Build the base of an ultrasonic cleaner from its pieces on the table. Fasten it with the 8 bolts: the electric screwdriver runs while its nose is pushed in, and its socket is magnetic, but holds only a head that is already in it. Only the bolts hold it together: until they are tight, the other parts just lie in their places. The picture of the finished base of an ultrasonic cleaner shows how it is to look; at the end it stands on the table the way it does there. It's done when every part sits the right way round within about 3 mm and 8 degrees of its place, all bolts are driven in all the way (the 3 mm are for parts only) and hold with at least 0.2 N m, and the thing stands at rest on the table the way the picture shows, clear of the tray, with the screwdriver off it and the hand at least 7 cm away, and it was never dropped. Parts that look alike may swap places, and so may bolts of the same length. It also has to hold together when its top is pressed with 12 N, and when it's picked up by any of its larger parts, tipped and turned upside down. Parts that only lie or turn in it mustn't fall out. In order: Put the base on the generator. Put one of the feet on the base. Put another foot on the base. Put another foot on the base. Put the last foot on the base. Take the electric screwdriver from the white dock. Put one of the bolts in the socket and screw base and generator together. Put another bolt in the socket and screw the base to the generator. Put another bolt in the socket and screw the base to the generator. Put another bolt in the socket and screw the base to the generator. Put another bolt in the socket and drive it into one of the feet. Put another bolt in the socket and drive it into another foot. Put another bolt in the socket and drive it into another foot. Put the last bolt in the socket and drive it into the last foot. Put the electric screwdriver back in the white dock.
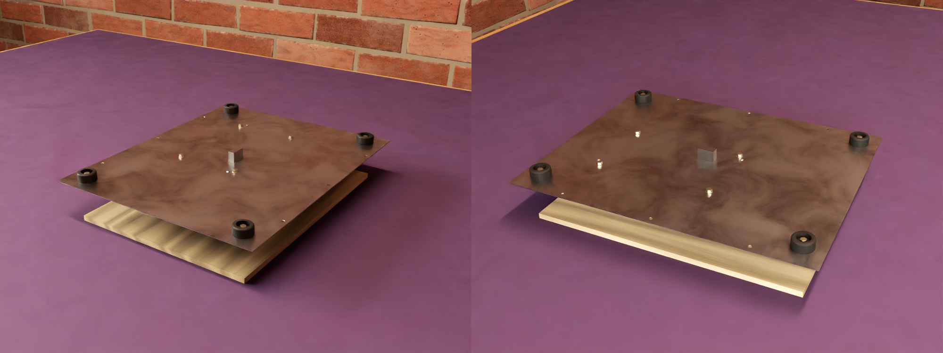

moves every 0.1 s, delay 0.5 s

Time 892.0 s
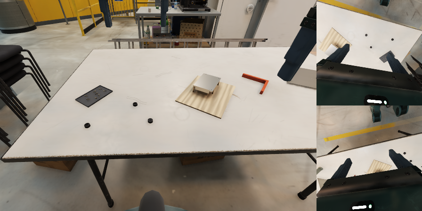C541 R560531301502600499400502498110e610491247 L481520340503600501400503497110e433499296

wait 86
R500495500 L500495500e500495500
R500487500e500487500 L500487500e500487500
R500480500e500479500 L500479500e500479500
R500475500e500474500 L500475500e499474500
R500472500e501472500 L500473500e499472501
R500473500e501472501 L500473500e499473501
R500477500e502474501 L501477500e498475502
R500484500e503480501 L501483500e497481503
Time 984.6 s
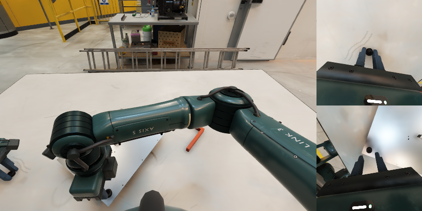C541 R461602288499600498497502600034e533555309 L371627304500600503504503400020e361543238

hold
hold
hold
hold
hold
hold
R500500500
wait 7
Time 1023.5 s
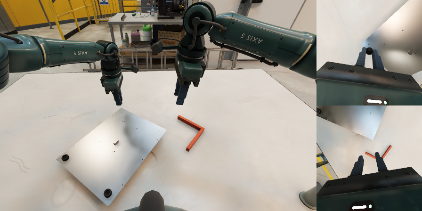C541 R514571340493600497497502600034e583531306 L456602368500600503504503400019e422527306

hold
hold
hold
hold
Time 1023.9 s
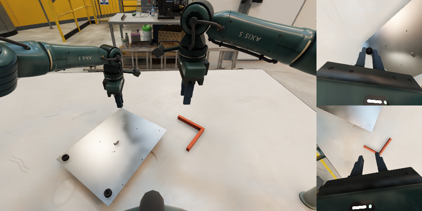C541 R516571340499600497496503600034e582531306 L456604368500600503504503400019e422529306

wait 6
L500503500
L500507499
L499512499
L499516499
L499516500
L499513500
L499509500
L500506500
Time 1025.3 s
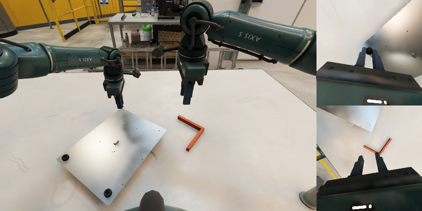C541 R516571340499600497496503600034e582531306 L455606368500600503504503400019e421530306

hold
hold
hold
hold
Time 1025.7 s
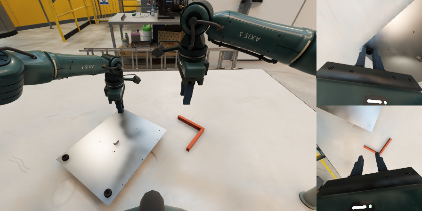C541 R516571340499600497496503600034e582531306 L455612368500600503504503400019e422534307

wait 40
L500500500500500500514
L500500500500500500511
hold
hold
hold
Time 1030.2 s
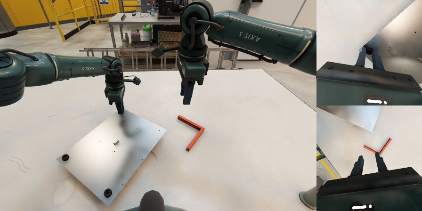C541 R516571340499600497496503600034e582531306 L455613368500600503504503400019e422534307

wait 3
L500500500500500500504
L500498500
L500494500500500500503
L500486500
L500478500
L500476500
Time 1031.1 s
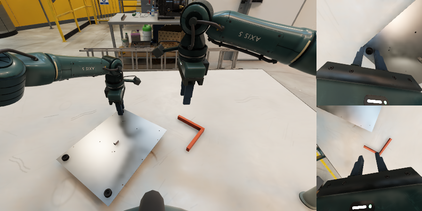C541 R516571340499600497496503600034e582531306 L455613368500600503504503400031e422534307

L500481500
L497489498
L492496494
L482500487
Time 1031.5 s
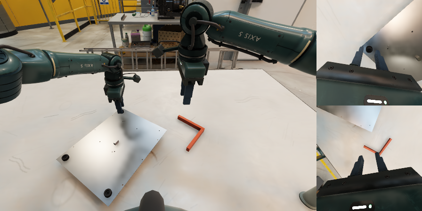C541 R516571340499600497496503600034e582531306 L455607368500600503504503400034e421531306

L473501479
L465502473
L460501471e455495477
L459501470
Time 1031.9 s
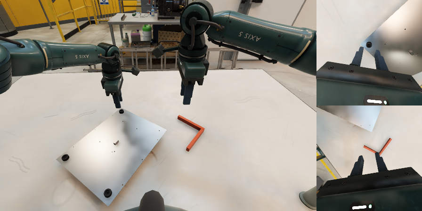C541 R516571340499600497496503600034e582531306 L454602367500600503503503400034e418527305

L460501469e456503471
L460501469
L459502468
L459502468e464507464
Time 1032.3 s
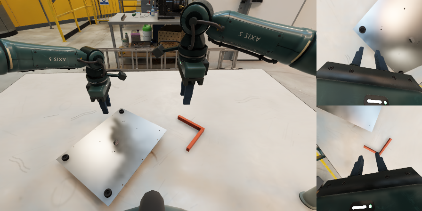C541 R516571340499600497496503600034e582531306 L439602356500600503504503400034e402523297

L460502468e466514462
L459501469
L458501468
L459501468
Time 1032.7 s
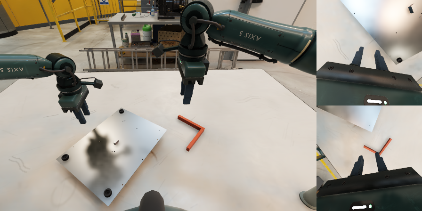C541 R516571340499600497496503600034e582531306 L422602343500600503504503400034e384524284

L458502468e479518455
L458501468
L459501468
L460501469
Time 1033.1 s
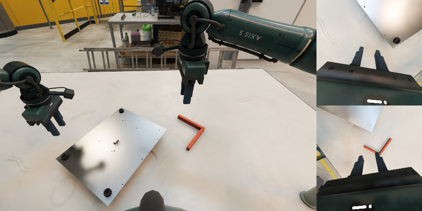C541 R516570340499600497496503600034e582530306 L404602329500600503504503400034e370529266

L459502469
L459502469
L459502470
L459502470
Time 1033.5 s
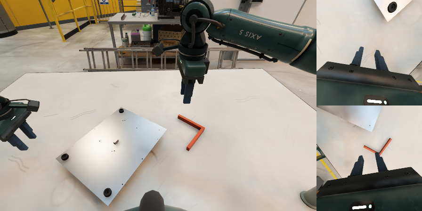C541 R516570340499600497496503600034e582530306 L386603315500600503504503400034e362536246

L459501469
L459501469
L458502469
L459502469
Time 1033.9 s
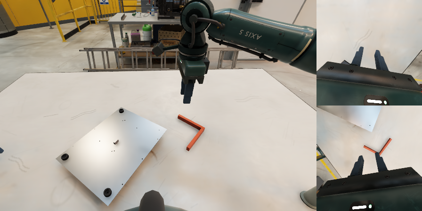C541 R516570340499600497496503600034e582530306 L368603301500600503503503400034e361544229

L460502468e506511481
L462503470
L466506474
L474512480
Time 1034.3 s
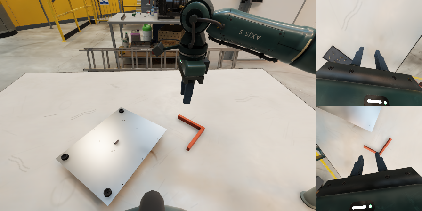C541 R516570340499600497496503600034e582530306 L350604288500600503503503400034e362549216

L483518487
L492519494
L497516498e501504500
L499510500
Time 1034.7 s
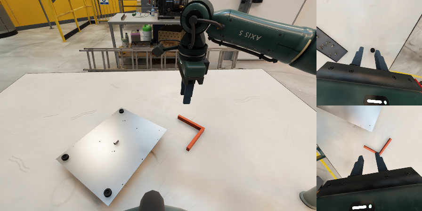C541 R516570340499600497496503600034e582531306 L334606275500600503504503400034e365553209

hold
hold
hold
hold
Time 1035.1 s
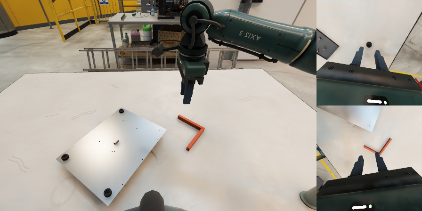C541 R516570340499600497496503600034e582531306 L329614272500600503503503400034e365554209

hold
hold
hold
hold
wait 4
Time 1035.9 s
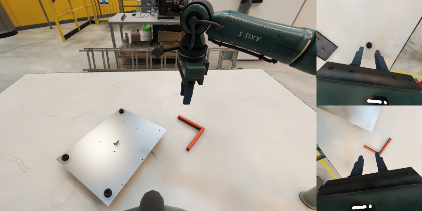C541 R516571340499600497496503600034e582531306 L329615272499600503504503400034e365554209

L500502500500500500503
L501506500
L501512500500500500497
L500517500
L500520500
L500519500
L500514500
L501509500
L501505500
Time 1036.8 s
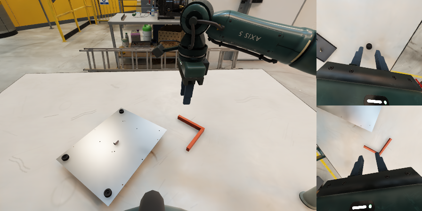C541 R516571340499600497496503600034e582531306 L329618272499600503504503400031e365554209

L500503500
L500502500500500500478
hold
hold
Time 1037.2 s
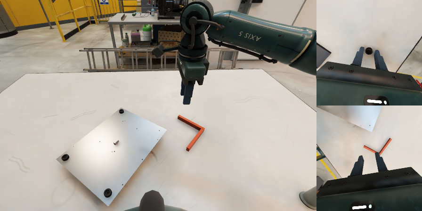C541 R516571340499600497496503600034e582531306 L329625272499600503504503400031e364553210

hold
R500500500
hold
hold
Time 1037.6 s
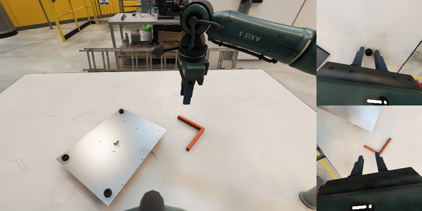C541 R516571340499600497496503600034e582531306 L329626272499600503504503400022e364553211

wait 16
R503500500 L499498500e501504498
R510500500 L499493499
R521500501 L500483500
R535500501 L500473500
R545501502 L501468501
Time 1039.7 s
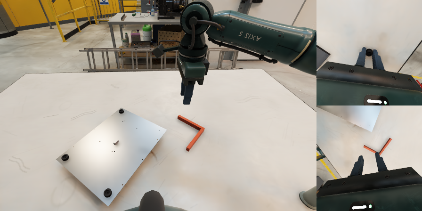C541 R516571340499600497496503600034e582531306 L329626272499600503503503400019e364553211

R551501502e535501478 L503468501
R553500501 L509472504
R553500501 L518478507e501502498
R552501502 L529485512
